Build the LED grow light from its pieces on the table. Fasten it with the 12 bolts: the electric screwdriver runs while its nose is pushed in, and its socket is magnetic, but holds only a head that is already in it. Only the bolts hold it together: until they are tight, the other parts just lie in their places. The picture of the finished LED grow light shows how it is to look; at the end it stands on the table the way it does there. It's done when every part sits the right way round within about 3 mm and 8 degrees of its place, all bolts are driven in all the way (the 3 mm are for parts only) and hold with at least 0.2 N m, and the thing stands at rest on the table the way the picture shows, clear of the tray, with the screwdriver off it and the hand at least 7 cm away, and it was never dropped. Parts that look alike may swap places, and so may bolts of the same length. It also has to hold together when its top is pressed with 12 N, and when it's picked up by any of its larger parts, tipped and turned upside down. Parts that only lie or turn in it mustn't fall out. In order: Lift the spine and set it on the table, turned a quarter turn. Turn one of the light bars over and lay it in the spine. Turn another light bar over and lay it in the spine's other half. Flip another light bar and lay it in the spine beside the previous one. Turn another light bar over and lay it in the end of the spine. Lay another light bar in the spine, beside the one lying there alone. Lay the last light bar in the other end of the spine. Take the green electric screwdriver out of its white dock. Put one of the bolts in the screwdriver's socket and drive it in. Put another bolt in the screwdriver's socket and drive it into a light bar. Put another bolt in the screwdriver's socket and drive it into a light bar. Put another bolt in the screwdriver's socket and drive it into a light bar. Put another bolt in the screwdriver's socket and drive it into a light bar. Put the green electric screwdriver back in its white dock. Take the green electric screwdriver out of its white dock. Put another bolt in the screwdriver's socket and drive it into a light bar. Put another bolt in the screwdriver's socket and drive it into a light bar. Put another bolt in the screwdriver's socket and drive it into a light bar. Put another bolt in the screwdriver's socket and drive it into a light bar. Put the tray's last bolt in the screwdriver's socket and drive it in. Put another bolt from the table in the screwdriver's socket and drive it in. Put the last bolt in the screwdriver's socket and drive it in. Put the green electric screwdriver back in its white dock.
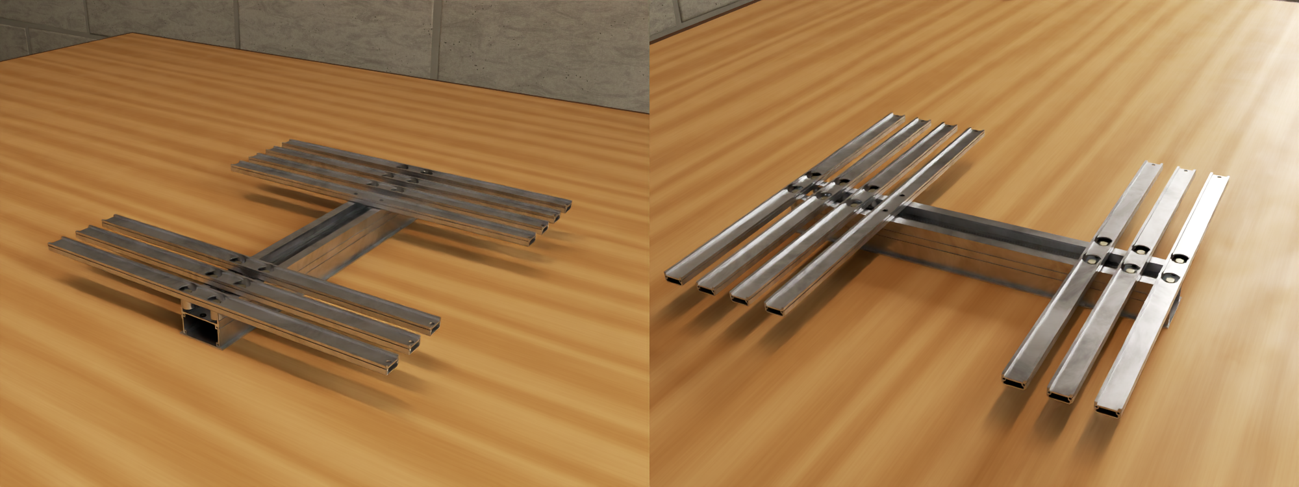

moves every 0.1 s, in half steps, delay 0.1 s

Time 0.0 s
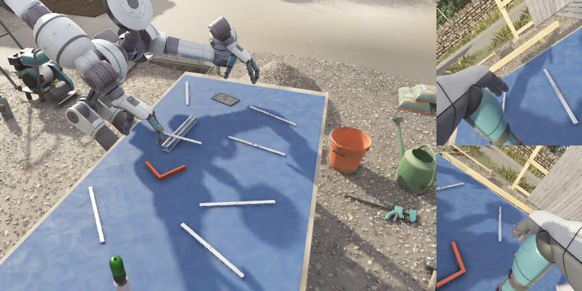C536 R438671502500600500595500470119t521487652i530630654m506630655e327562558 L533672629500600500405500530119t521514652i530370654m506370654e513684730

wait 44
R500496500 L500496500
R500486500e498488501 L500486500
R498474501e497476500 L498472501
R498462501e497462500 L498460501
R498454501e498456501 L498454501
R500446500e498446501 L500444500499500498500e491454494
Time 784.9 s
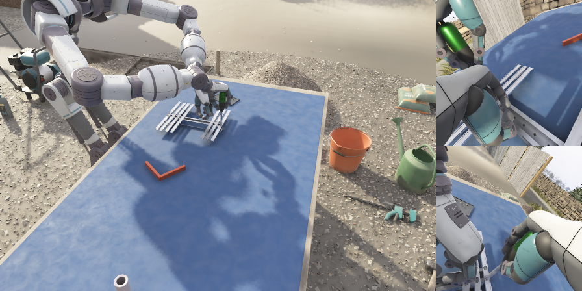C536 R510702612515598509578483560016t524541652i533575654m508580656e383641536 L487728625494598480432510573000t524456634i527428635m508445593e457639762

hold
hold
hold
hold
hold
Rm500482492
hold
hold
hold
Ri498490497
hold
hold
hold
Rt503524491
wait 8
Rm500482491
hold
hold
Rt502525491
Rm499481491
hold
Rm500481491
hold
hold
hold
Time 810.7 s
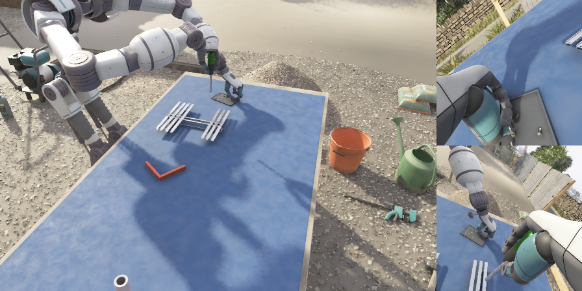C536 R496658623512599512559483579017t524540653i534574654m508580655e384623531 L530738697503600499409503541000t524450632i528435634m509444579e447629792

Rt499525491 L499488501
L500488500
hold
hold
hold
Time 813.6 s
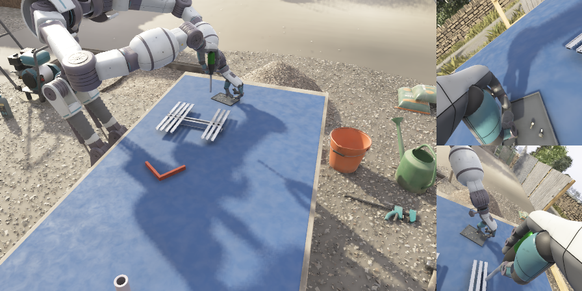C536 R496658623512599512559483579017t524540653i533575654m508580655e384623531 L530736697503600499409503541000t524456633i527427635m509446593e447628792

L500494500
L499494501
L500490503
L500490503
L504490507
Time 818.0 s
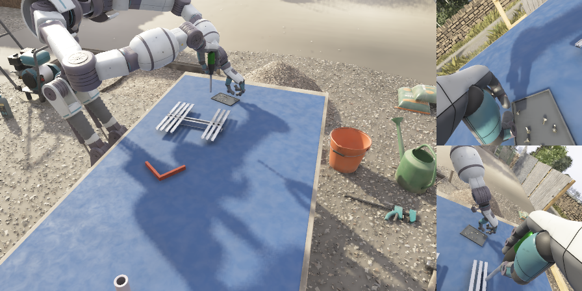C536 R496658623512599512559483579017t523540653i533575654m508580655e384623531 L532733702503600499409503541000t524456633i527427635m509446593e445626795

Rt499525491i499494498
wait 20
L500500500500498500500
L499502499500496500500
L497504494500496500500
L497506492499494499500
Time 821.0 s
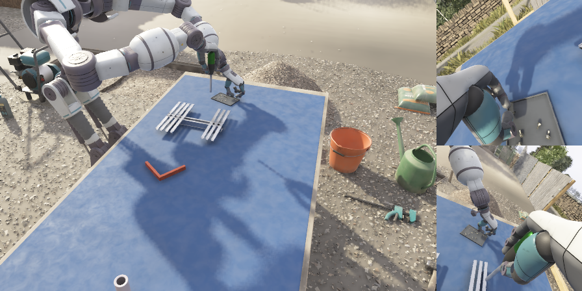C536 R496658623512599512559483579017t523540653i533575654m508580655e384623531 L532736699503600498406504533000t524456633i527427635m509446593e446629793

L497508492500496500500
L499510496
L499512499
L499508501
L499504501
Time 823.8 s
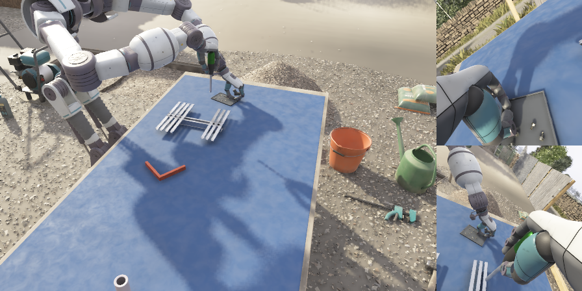C536 R496658623512599512559483579017t523540653i533575654m508580655e384623531 L532739698504600498405504531000t524452633i528432635m509446593e446632792

Lt500497500i500503500
Lt500500499i500501500
Lt500499499i500502499m500500497
Lm500500496
Li500501500m500500496
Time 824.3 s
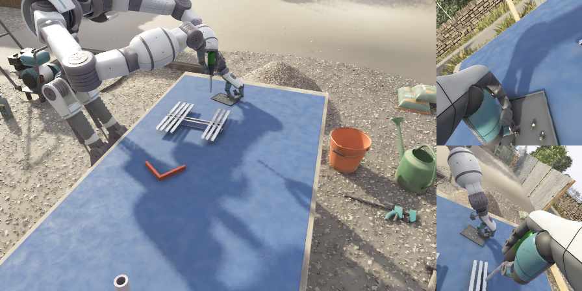C536 R496658623512599512559483579017t523540653i533575654m508580655e384623531 L532739698504600498405504531000t524450632i528434635m509446590e446632792

Lm500500497
Lm500500497
hold
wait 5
Lt500498499i500502499
Rt500525490 Lt501496498i501504498m500499497
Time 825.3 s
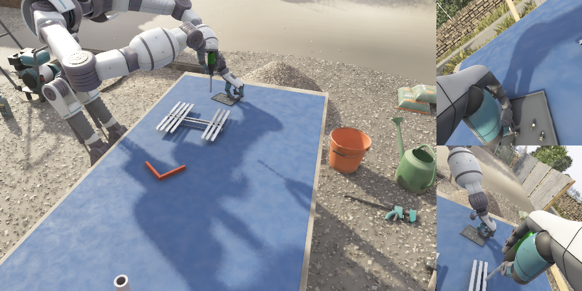C536 R496658623512599512559483579017t523540653i533575654m508580655e384623531 L532739698504600498405504531000t524450632i528434635m509446586e446632792

Lm500500496
L499500501i501504498m500500496
Rt500527490i499493498m500479490 L499498499t500498499i500502499m500499497
Rt500528490 L499496499m500499500
L500494500m500500501
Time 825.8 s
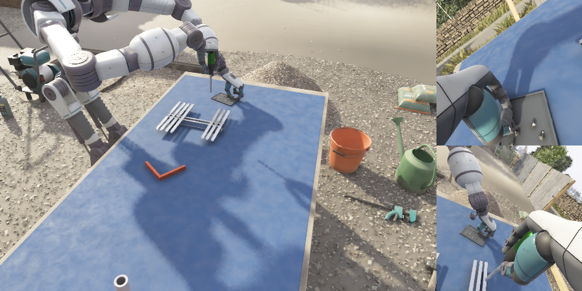C536 R496658623512599512559483579017t524540653i533574654m509580655e384623531 L531739698503600498405504531000t524450632i528434635m509445581e446632792

L501492501t501498499m500501502
Rt500527490m499480490 L500490500
Rt500526490i498494498 L500488500m500500501
L500488500m500500501
hold
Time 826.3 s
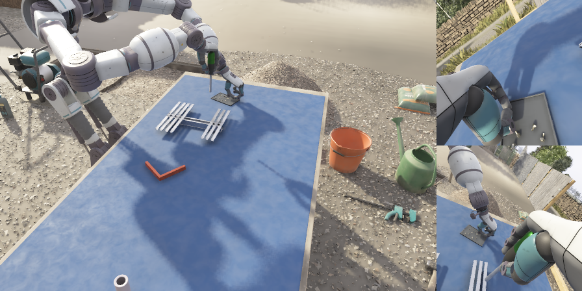C536 R496658623512599512559483579017t524540653i533574654m509580655e384623531 L532736698503600499405504531000t524450632i528434635m509445583e446631793

hold
Ri499494498
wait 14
L500496500
L499490501
R500498503500498500500 L499480501501500499500
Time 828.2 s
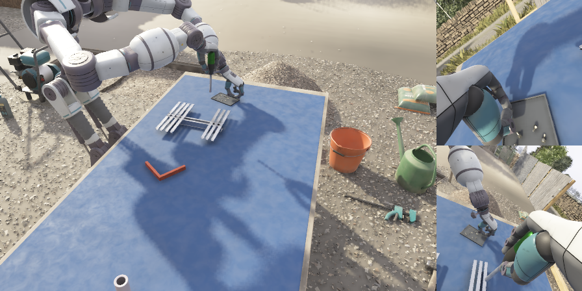C536 R496658623512599512559483579017t524540653i533574654m509580655e384623531 L532736698503600499405504531000t524450632i528434635m509446584e446630793

R503496508500494500500 L497470497503500497500
R507496518500486500500t501526491 L494460492504506490500
R512494528500480500500 L490454487508510483500e496484513
R516494538500472500500 L480456481514518474500
R519490546500466500500 L474458472519524466500
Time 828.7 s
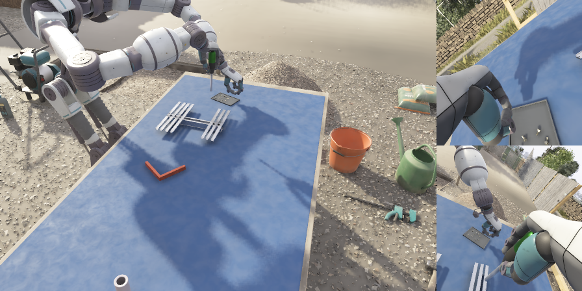C536 R498657628510599514548483586017t525540653i533575654m509579655e390624536 L530726696515599504408513538000t524450632i528434635m509446584e445627796

R521490550500462500500 L468462467523528459500
R521490556500460500500e563500561 L467464465526530453500
R524490556500460500500t500526491 L465466464526532450500
R524488556500460500500 L465468464526532450500
R522492555499460501500 L464472465526532450500e496518501
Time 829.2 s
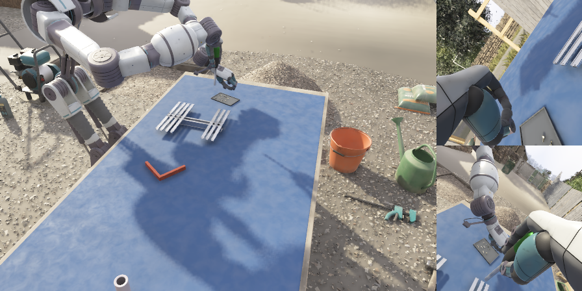C536 R503655641505598517515483597017t525540653i533575654m509580655e405626551 L523715688554583515431534564000t524450632i528434635m509446584e443631797

R524490556497460500500t499525491i499495498 L465470467527532449500
R522492560499464499500e561484581 L467470468527532449500
R520494566500468500500 L467470468526532450500
R517500572500476500500t500526491i498494499 L468470470526532450500
R514506578500482500500t500527490m498479490 L468474470526532450500e497508500
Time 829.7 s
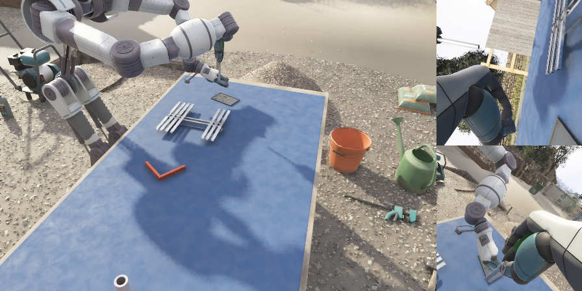C536 R508654657499598518486482597017t525540653i533575654m509580655e420624572 L517706679587548510469538587000t524450632i528434635m509446584e442634798

R511514575499490499500 L473476474525530454500
R508518566t500526490e522498546 L478478479520526461500
R505520549t499525491i499494498m500480490 L484486485515520473500
R502518532500500500500 L488490489511514480500
R500512514t499524491m500481490
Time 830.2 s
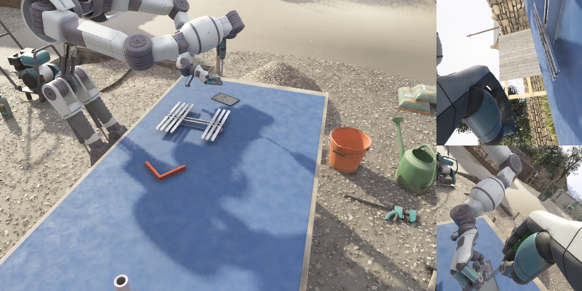C536 R510658672499599517481483597017t525540653i533575655m508579655e425624583 L512700674598521498496530595000t524450632i528434635m509446584e441634798

R499510504 L497500497
hold
hold
Rt499525491
hold
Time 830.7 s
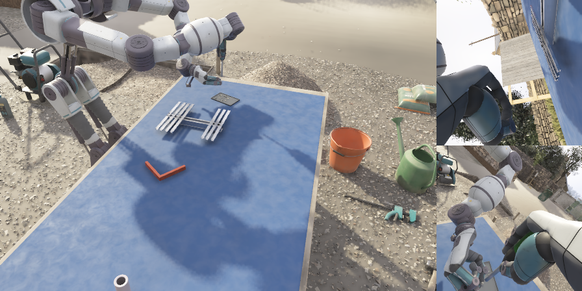C536 R510660673498599517481483597017t525540653i533575654m508579655e425625584 L512699674598518496499528596000t524450632i528434635m509446584e441634798

Rt498525491
hold
hold
R500498500
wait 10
Rt497525491
hold
hold
hold
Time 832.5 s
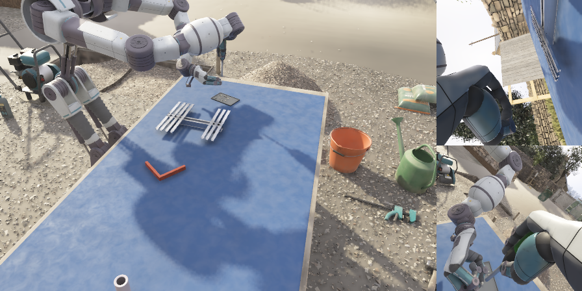C536 R510660673498599517481483597017t524540653i533575654m508579655e425625584 L512699674598518496499528596000t524450632i528434635m509446584e441634798

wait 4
R499502499
R497506500
R496514499500500497500
R496520499
R497522497500500497500
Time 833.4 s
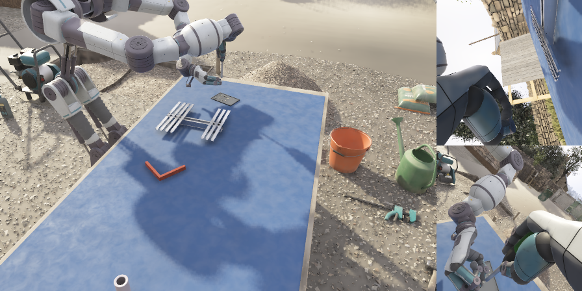C536 R510663673500599517481483597017t524540653i533575654m508579655e425627583 L512699674598518496499528596000t524450632i528434635m509446584e441634798

R499516499
R499508499 L500498500
R497504500
hold
hold
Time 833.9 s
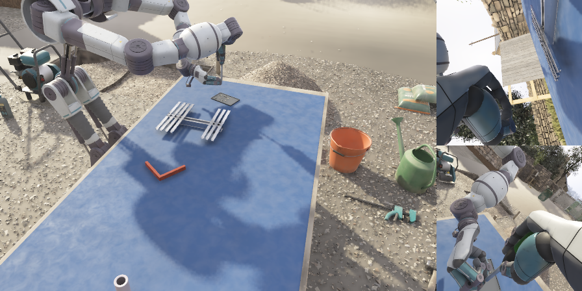C536 R510666673500599517481483597017t524540653i533575654m508579655e424629582 L512699673598518496499528596000t524450632i528434635m509446584e441634798

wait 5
R500498500
hold
hold
R500498500
Rt497525491 Lt500498499
hold
R500500500
hold
R501500501
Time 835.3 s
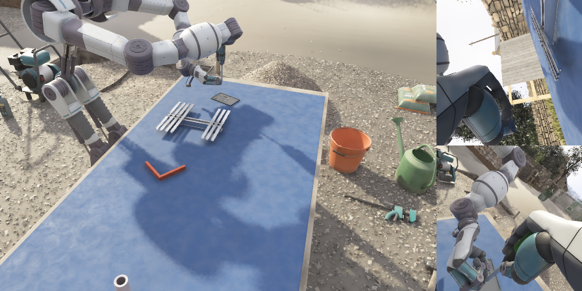C536 R510666673500599517481483597017t524540653i533575654m508579655e424629583 L512699673598518496499528596000t524450632i528434635m509446584e441634798

hold
hold
hold
R499500501
hold
hold
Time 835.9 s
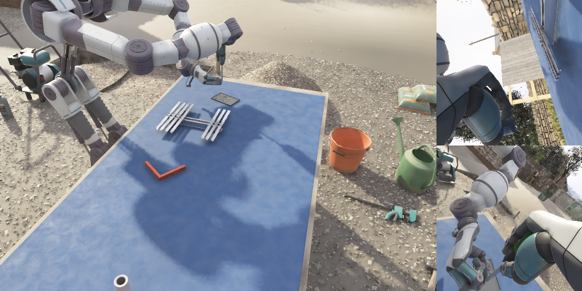C536 R510666673500599517481483597017t524540653i533575654m508579655e424629583 L512699673598518496499528596000t524450632i528434635m509446584e441634798

R500500500
hold
R500498500
hold
hold
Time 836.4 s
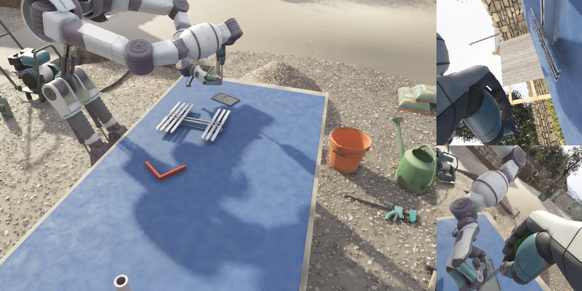C536 R510666673500599517481483597017t524540653i533575654m508580655e424629583 L512699673598518496499528596000t524450632i528434634m509446584e441634798

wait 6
Ri500495499
R499498499
R499500499
R499500499500508500500i499495498m500481491
R500500500500520500500t497524491m500482491
R497500500501528499500i499496499m500482492
R496498502501532499500i499496499m499481491
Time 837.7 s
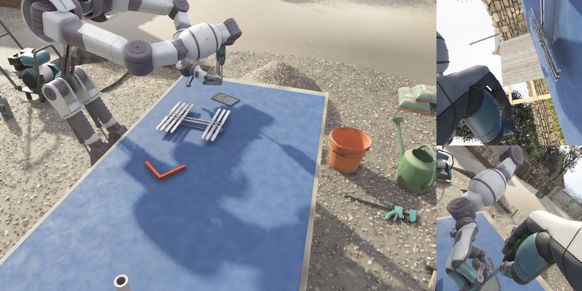C536 R510667673501599517489484598017t523540653i534575654m509580655e422630579 L512699674598518496499528596000t524450632i528434634m509446584e441634798

R497498500501534499500t498525491m499480491
R499498501500532500500i499495498m499481491 Lt500497498
R499500501500532500500e481494462 Lt500498499
R497500503501532499500t498524491
R497498500501532499500t498525491m499480491
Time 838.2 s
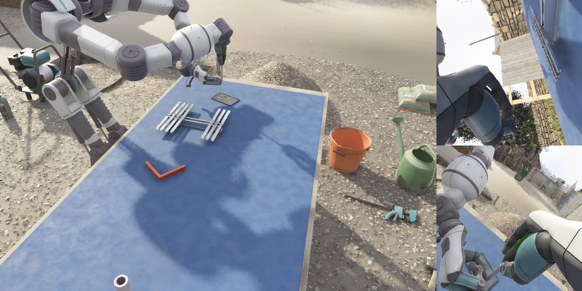C536 R510667673506599515517484597017t523540653i534575654m509580655e417630570 L512699674598518496499528596000t524450632i528434634m509446584e441635798

R497498500501532499500
R499498501501532499500t499526490e485482472
R497500503501532499500m498481491
R499498501500532500500
R497500503500532500500m498480491
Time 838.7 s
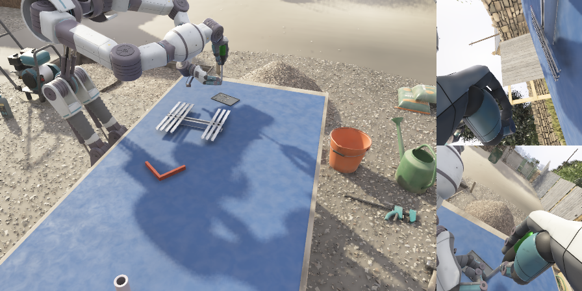C536 R509667674511599513546484587017t523540653i534575654m509580655e414626563 L512699673598518496499528596000t524450632i528434634m509446584e441634798

R499498501501534499500m499479490
R499498501501534499500
R499498501500532500500
R500498503500532500500m498480491e503484497
R500498503499532499500
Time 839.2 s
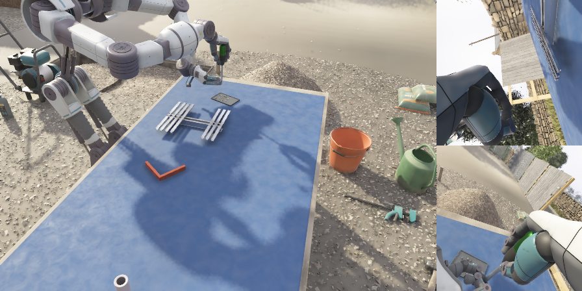C536 R510667674513599510567484572017t523540653i534574654m510580655e413623561 L512699673598518496499528596000t524450632i528434635m509446584e441634798

R500498503499532499500t500526490m498479490
R500496503500532500500 Lt501497498
R499498501500532500500 Lt501497499
R499498501499532499500
R500498503499534499500
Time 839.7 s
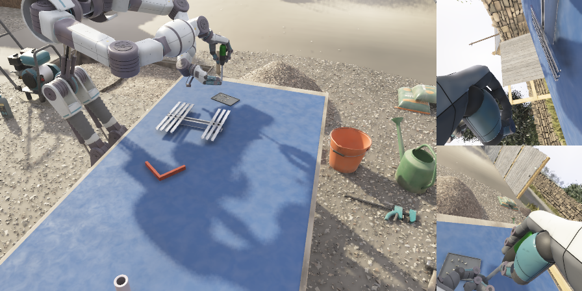C536 R510667674516599506585484550017t524540653i534575654m509580655e414624562 L512699673598518496499528596000t524450632i528434635m509446584e441635798

R500498503499534499500
R500498503500532500500t500527490e513502521
R500498503500532500500
R500498503499532499500 Lt501497498i501503499m500500499
R500498503499532499500 Li500502499
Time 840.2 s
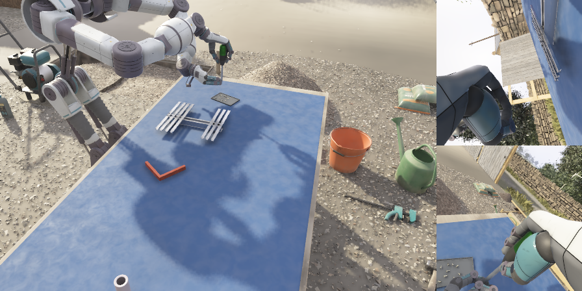C536 R510667674517599501596483523017t524540653i534575654m509580655e417625568 L512699674598518496499528596000t524450633i528434635m509446584e441635798

R500498503497532500500t500526490 Lm500499500
R500498503499532501500e518496534 Lm500500501
R500500503500534500500
R500498503499534499500 Lt500497499
R500502503497532500500
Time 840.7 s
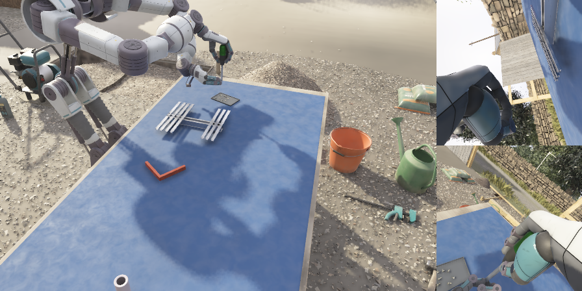C536 R510667674517599497598483495017t524540653i534575654m509580655e421626575 L512699674598518496499528596000t524450633i528434635m509445584e441634798

R500498503497524500500
R501498501499514501500
R500496500
R499494499
R499490499e501488496
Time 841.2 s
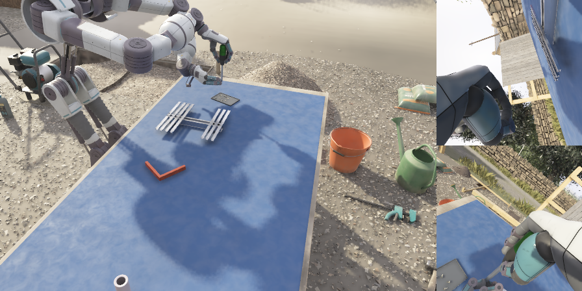C536 R510667675515599493597484481017t524540653i534575654m509580655e423626580 L512699674598518496499528596000t524449633i528434635m509446584e441634798

R500488500t501526490
R500482500 Lt501498499i501503499
R499474501
R499472499i498494498 Lt501497498i501504498m500500499
R499476499t500527490 Lt501496498i501504498m500499497
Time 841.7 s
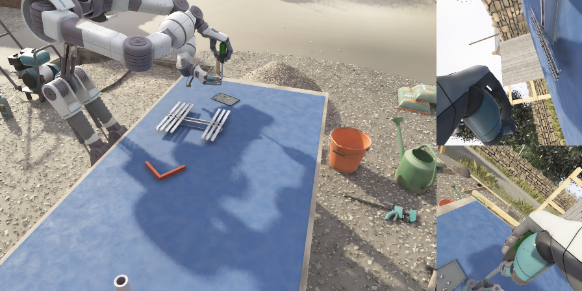C536 R510662675515599493597484481017t525540653i534575654m509580655e424623580 L512699674598518496499528596000t524450633i528434635m509446584e441634798

R500484500 Li501505498
Lm500499497
Lt501495498
Li500505497m500500498
Rt499527490
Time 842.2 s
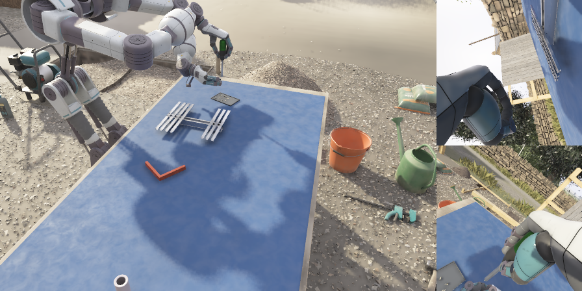C536 R510660675515599493597484481017t525540653i534575654m509580655e424623580 L512699674598518496499528596000t524450633i529435635m509444580e441634798

hold
Li501504498
hold
Lm500500501
Lt500496498
Lm500500501
Lm500500501
Li500503499
Lm500500501
hold
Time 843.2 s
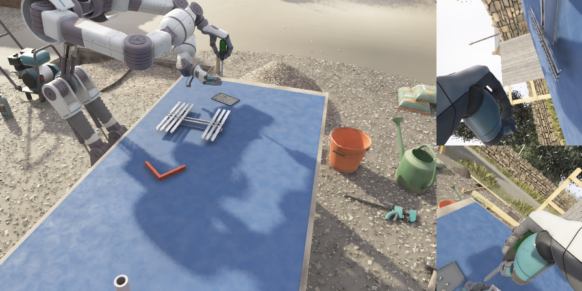C536 R510660674515599493597484481017t525540653i534575654m509580655e424623580 L512699673598518496499528596000t524449633i528436635m509444581e441634798

Li500502499m500501502
Lm500501503
R500494497 Lt501493496i501505497m500501503
R500488492 Lt502489494i502509495m500500502
R501478479 L497500497500500503500
R499470463e490480471 L494502492499498507500t502491495i501508496
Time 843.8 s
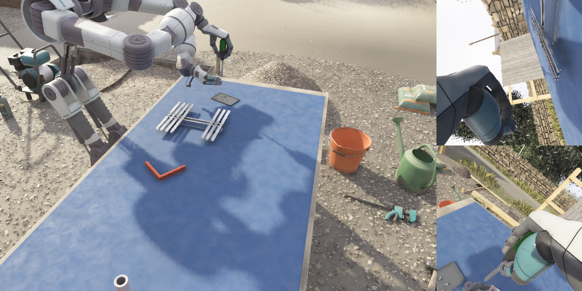C536 R510659674515599493597484481017t525540653i534575654m509580655e424622578 L512699674598518496499528596000t524449633i529436635m509446584e441634798

R497468445 L488506483495496514500t501492495i500506496m500500501
R490470427 L481508471492494526500t501498498i500500499m500500504
R483484417500496500500e457494426 L474512458489494537500t501505499i499494500m500500507
R477500411500490500500 L468516444485492547500t501507500i499492501m500500507
R478520416500484500500 L462522439484490554500t500506501e529494458
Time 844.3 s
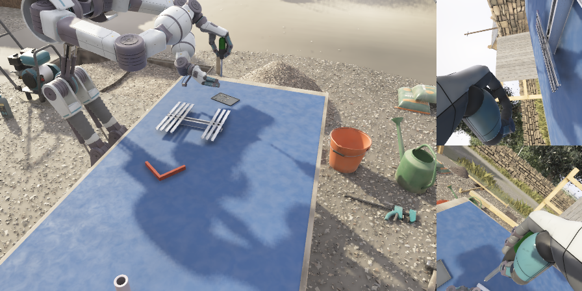C536 R508653655516598493597483484017t525540653i533575654m509580655e415619563 L506703665591542498486534593000t524452632i528431635m509446591e444635794

R484536421501478501500e436520416 L459524436483488558500
R490544429501470501500 L462520436483488558500
R492550434500464500500 L463522437483488558500
R492558439500460500500e431522434 L463524437483488558500e526490453
R493556441501458499500 L465524438483490558500
